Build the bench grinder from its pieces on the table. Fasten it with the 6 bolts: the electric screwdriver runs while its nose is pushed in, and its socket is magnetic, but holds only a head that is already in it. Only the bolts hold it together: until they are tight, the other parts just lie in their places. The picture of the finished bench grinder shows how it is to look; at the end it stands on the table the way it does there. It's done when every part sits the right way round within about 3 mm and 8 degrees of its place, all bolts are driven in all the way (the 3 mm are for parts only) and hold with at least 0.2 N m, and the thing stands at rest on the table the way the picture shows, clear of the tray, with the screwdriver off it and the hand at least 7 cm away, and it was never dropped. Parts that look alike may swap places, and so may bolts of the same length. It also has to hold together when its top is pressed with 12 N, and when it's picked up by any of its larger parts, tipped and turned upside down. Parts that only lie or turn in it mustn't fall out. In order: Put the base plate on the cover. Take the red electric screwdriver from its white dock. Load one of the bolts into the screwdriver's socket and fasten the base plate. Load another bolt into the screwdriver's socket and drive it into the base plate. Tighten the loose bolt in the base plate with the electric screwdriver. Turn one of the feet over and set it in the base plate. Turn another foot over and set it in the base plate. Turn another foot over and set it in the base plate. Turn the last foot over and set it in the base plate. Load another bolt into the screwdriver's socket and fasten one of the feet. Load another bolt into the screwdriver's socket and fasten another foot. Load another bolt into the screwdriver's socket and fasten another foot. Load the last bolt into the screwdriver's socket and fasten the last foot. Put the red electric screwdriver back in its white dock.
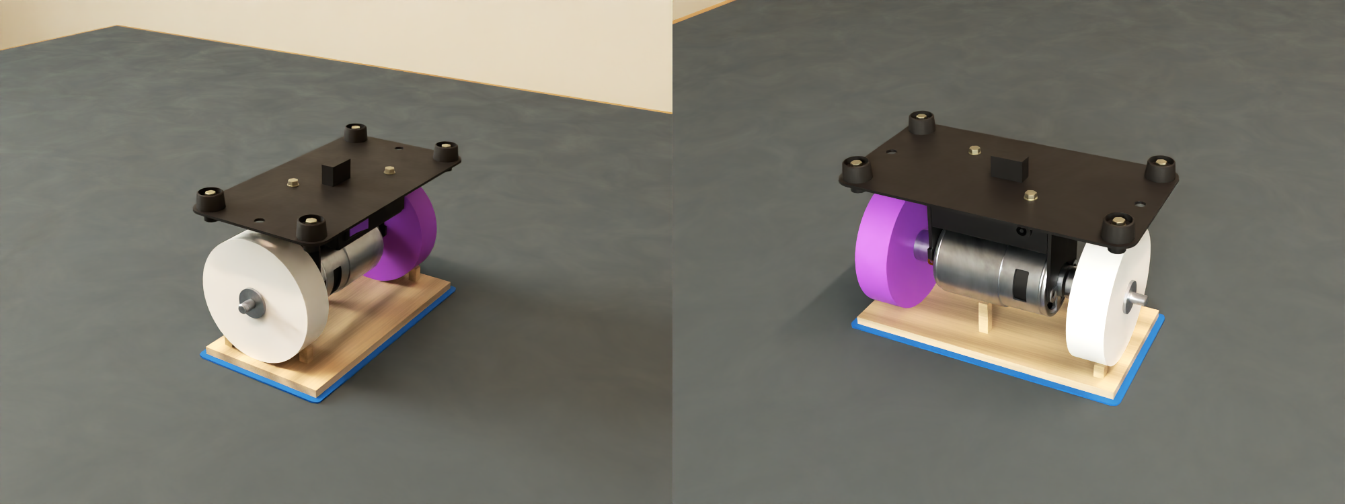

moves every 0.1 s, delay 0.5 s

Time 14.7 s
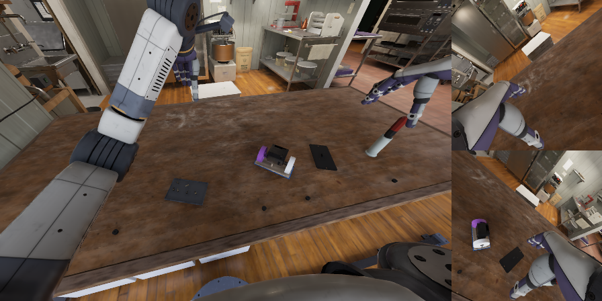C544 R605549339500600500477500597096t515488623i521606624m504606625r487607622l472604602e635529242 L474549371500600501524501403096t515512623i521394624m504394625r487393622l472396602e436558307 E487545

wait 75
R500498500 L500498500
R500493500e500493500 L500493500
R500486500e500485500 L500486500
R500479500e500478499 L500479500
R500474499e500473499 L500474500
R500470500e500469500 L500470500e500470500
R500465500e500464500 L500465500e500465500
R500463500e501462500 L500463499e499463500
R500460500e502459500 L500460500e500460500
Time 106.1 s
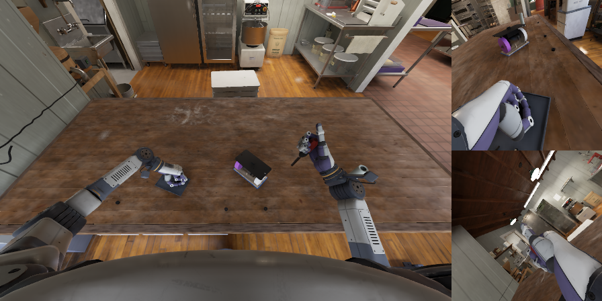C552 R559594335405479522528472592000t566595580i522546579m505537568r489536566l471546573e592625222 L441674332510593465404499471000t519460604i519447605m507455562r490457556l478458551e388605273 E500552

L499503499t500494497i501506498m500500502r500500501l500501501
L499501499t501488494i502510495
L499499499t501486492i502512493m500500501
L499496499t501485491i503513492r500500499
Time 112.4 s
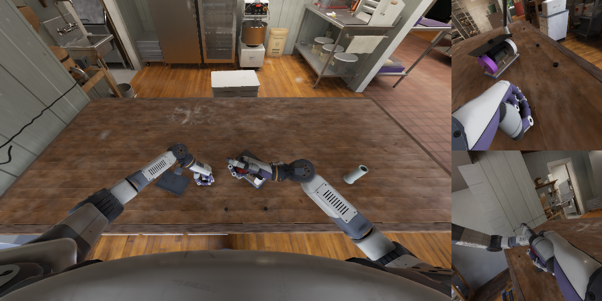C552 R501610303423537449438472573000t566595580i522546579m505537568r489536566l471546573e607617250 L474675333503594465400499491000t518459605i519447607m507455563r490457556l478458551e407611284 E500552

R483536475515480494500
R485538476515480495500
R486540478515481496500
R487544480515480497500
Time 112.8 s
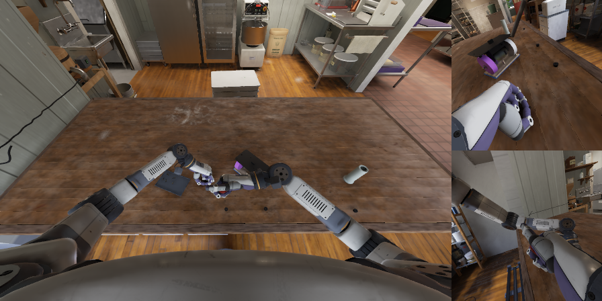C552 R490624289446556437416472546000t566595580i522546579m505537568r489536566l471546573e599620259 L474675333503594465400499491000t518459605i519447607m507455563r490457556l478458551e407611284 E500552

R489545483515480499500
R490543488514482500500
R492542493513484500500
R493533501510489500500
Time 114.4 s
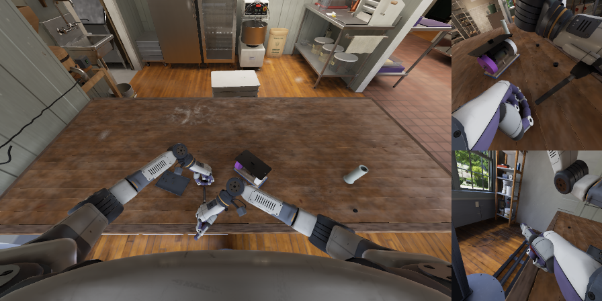C552 R480667280485584448406472481000t566595580i522546579m505537568r489536566l471546573e577626270 L474675333503594465400499491000t518459605i519447607m507455563r490457556l478458551e407611284 E500552

R500504500
R500505500
R500505500
R500504500
R499503501
R500502501
R500502501
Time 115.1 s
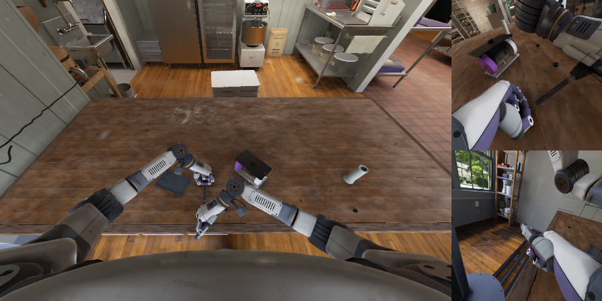C552 R480668280485584448406472481000t566595580i522546579m505537568r489536566l471546573e577626269 L474675333503594465400499491000t518459605i519447607m507455563r490457556l478458551e407611284 E500552

R501502501
R500502501
R500499501r500500497l500499499 L500500500
hold
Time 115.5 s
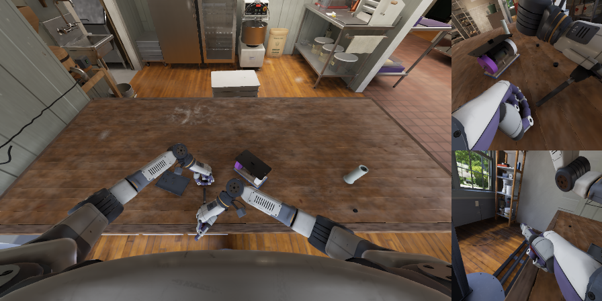C552 R479670280485584448406472481000t566595580i522546579m505537568r489536566l471545573e576626269 L474675333503594465400499491000t518459605i519447607m507455563r490457556l478458551e407611284 E500552

Ri500499497m500500497
hold
Rl501500499
hold
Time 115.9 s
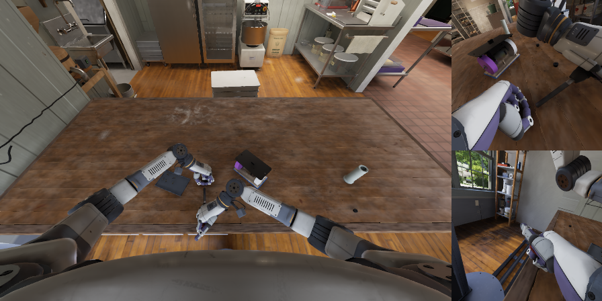C552 R480670280485585449406472481000t566595580i522546579m505537568r489536566l471545573e576626269 L474675333503594465400499491000t518459605i519447607m507455563r490457556l478458551e407611284 E500552

Rm500500497
L500501500
L500502500
L500503500
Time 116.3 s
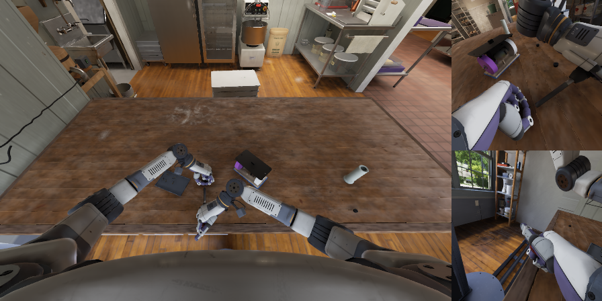C552 R480670280485584449406472481000t566595580i522545579m506537567r489535565l471545573e576626269 L474675333503594465400499491000t518459605i519447607m507455563r490457556l478458551e407611284 E500552

hold
hold
L500502500
hold
hold
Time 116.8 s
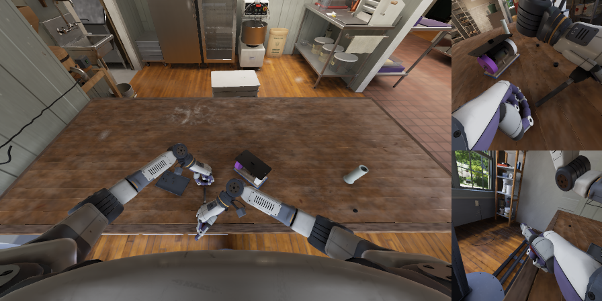C552 R480670280485584448406472481000t566595580i522545579m506537567r489535565l472545573e576626269 L474675333503594465400499491000t518459605i519447607m507455563r490457556l478458551e407611284 E500552

Lt501485490
hold
hold
hold
hold
Le507508495
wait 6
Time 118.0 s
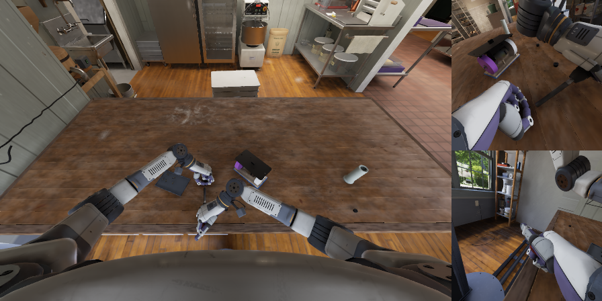C552 R480670280485584448406472481000t566595580i522545579m506537567r489535565l472545573e576626269 L474675333503594465400499491000t518459605i519447607m507455563r490457556l478458551e408612284 E500552

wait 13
R500500502
R500500506
R500500510
R500499512
R499499512
R499499512
R499500512i500499497r500500497
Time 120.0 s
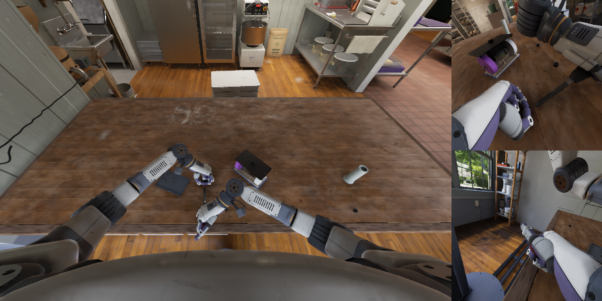C552 R480670281485584449406472481000t566595580i522545579m506537567r489535565l472545573e576626270 L474675333503594465400499491000t518459605i519447607m507455563r490457556l478458551e409613283 E500552

R499500508 L500502499
R500500504
R500500502 Lt502487492i503512492
R501500504m500501497l500499499
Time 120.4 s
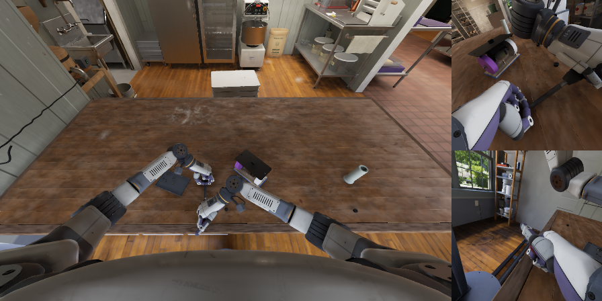C552 R479670284485584448406472481000t566595580i522545579m506537567r489535565l472545573e575626271 L474675334503594465400499491000t518459605i519447607m507455563r490457556l478458551e409613283 E500552

Lt502491495i502509494m500500501r500500501
Lt501494497i501507496l501501501
R500500504l500500498 Lt501497499i501504498m500501503r500501503l501501502
Lt501499500i501502499m500501504r500501503l501501503
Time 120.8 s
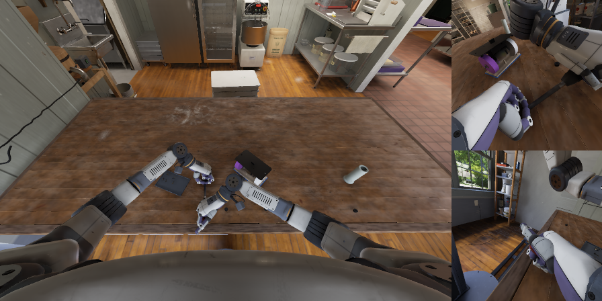C552 R479670285485585449406472481000t566595580i522545579m506536567r489534565l472545573e574625272 L473675334503594465400499491000t517459605i519447607m507455563r490457556l478458551e409613283 E500552

R500499505 Li501503498m500501504r500501504l501501503
Rl500499499 L501503496m500500504r500501503l501501503
hold
R500500504 Lt500498500
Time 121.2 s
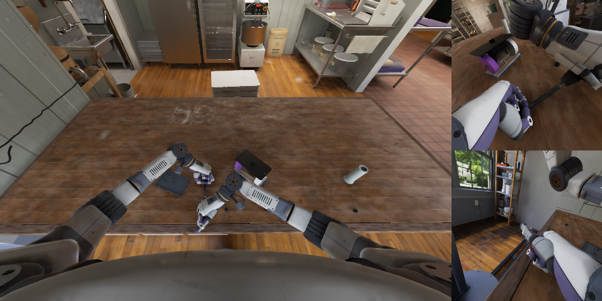C552 R479670286485585449406472480000t566595580i522545579m506536567r489534565l472544573e574625272 L473674334503594465400499491000t517459605i519447607m507455564r490458557l478459552e409613283 E500552

Lr500500501l500500501
hold
hold
Rl500500498
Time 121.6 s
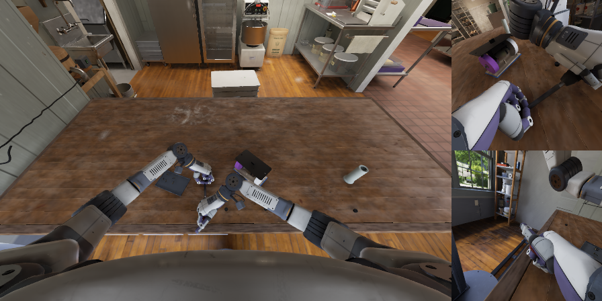C552 R479670286485585449406472480000t566595580i522545579m506536567r489534565l472543572e574625273 L473675334503594465400499490000t518460605i519447607m507456569r490459561l479460555e409613283 E500552

Re492506491
R500500503
R500500501
R501499501 Lt500499500i500502499
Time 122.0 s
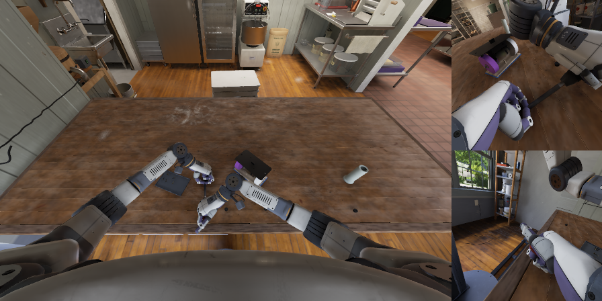C552 R479670286485585449406472480000t566595580i522545579m506536567r489534565l472543572e574625273 L473675334503594465400499490000t517459605i519446607m507456570r490459562l479460556e409613283 E500552

R501499500 Lt500499500i500501500
R501499500 Lt500502500i500498500
Lt500504501i500496500
Lt500505500i500495500
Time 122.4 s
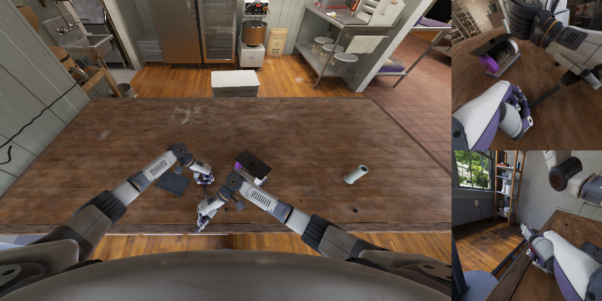C552 R479670286485585449406472480000t566595580i522545579m506536567r489534565l472543572e572627270 L473675334503594465400499490000t517459605i519446607m507456570r490459562l479460556e409613284 E500552

hold
Ri500499497m499501497 Lt500504501
Lt500503501
Rr500501497 Lt500503502i500497502
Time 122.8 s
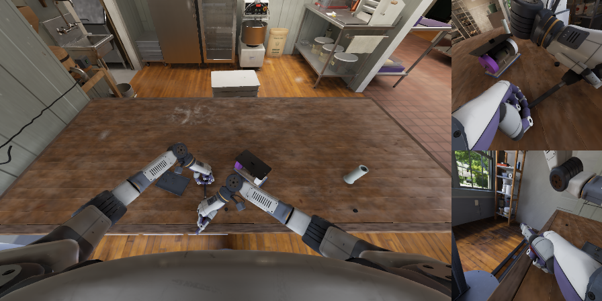C552 R480670285485585449406472480000t566595580i522545579m506536567r489534565l472543572e572627269 L474675334503594465400499491000t517460605i519446606m507456570r490459562l479460556e409613283 E500552

R500499501
R500498498 L501501498t499503502i499497502
R500494492 L500499499
R501491486 L500496501
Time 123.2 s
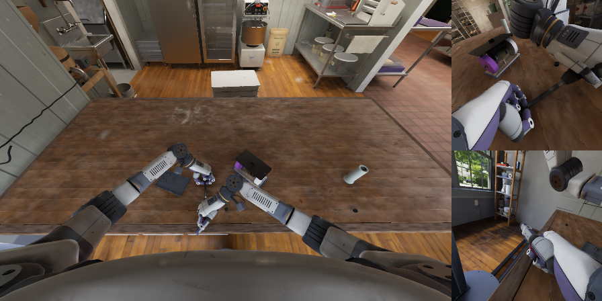C552 R480670285485585449406472481000t566595580i522545579m505536567r489534564l472543572e573627269 L473675334503594465400499491000t518463604i519443606m507456570r490459562l479460556e409613283 E500552

R501490484m500501497 L499493503t500502501
R501493487 L500492504t501500500m500500501r500500501l500500501
R501496493 Lm500500503r500500502l500500502
hold
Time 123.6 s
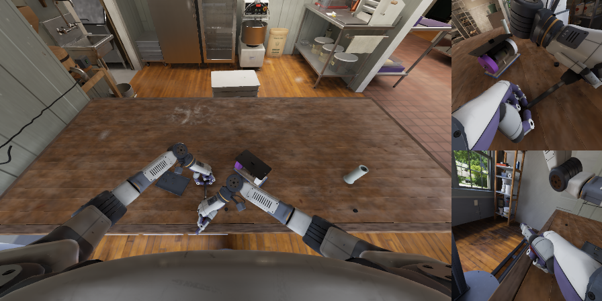C552 R480669284485584449406472481000t566595580i522544579m505536567r489534564l472543572e573627268 L474674333503594465400499491001t517465605i519441607m507456570r490459562l479460556e409613283 E500552

R500499500 Lm499500503r500500502
Ll500501501
hold
Lt500501500m500500501r500501501
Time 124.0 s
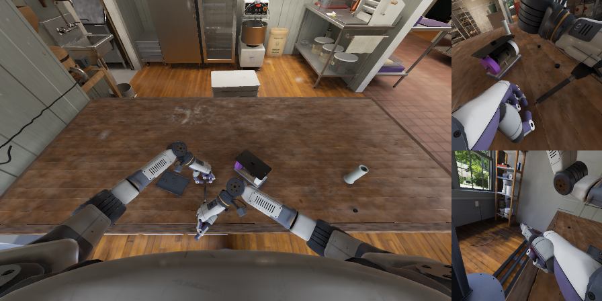C552 R480666279485584448406472481000t566595580i522544579m505536567r489534564l472543572e575627266 L473672335502594465400499491004t517466606i518440608m507456570r490459563l479460557e409612284 E500552

Ll500500501
hold
hold
hold
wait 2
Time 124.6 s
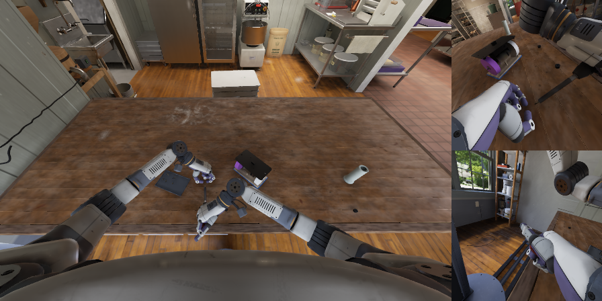C552 R480666279485584448406472481000t566595580i522544579m505536567r489534564l472543572e576627266 L473672335503594465400499491004t518467606i518439608m506456574r490460566l479461559e409612284 E500552

hold
hold
hold
hold
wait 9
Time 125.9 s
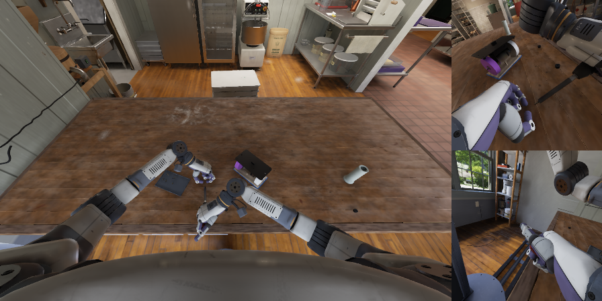C552 R480666279485584448406472481000t566595580i522544579m505536567r489534564l472543572e576627266 L474672335503594465400499491004t518467606i518439608m506456574r490460566l479461560e409612284 E500552

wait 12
R500499499
R501498496
R502495493500501500500
R502487492498504499500
R501477494495507499500
R499465500491511498500
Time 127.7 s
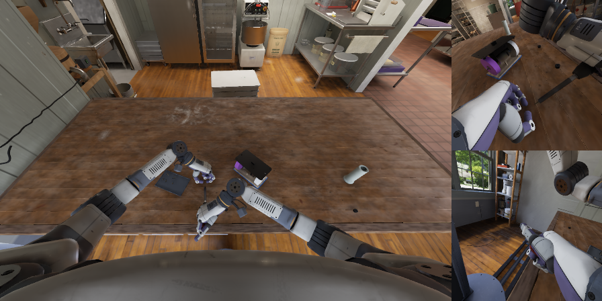C552 R480666279485584448406472481000t566595580i522544579m505536567r489534564l472543572e576628266 L474672335503594465400499491004t518467606i518439608m506456574r490460566l479461560e409612284 E500552

R498457506488514498500
R498453513486517498500
R498454517485517500500
R499455522484518501500
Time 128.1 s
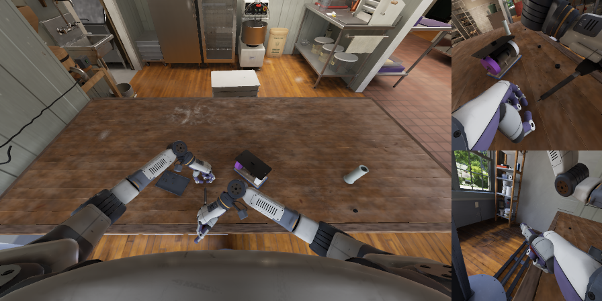C552 R481663276484583447405472484000t566595580i522544579m505536567r489534564l472543572e578628264 L474672335503594465400499491004t518467606i518439608m506456574r490460566l479461560e409612284 E500552

R501457524484518502500
R503458527485518502500
R504460528485517503500 L500499500
R506461531485518505500
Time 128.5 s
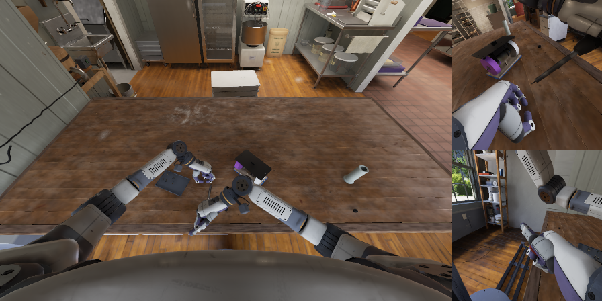C552 R480649278477576439404474503000t566595580i522544579m505536567r489534564l472543572e581627263 L474672335503594465400499491004t518467606i518439608m506456574r490460566l479461560e409612284 E500552

R509463532486518506500 L501497500501498500500i500501500
R513466533486518507500 L505491500502492499500i499500500
R516468535487518507500r499500497 L509485500503486499500i500501499
R518470536487518508500 L514479501505479499500t500499501i500501500
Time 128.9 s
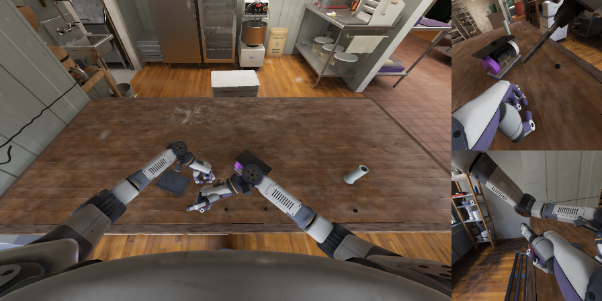C552 R479632286460562432408476532000t566595580i522544579m505536566r489534564l472543572e583626263 L474672334503594465400499491004t518467606i518439608m506456574r490460566l479461560e409612284 E500552

R520471536488518509500m500501497 L516476501506474500500i500501500
R523475536489517511500i500499497 L518474501507471499500t500499500i500500501
R525477535490517511500 L519474500507470500500i500501500
R529480533490517512500m500501497 L520475500507470500500i500500499
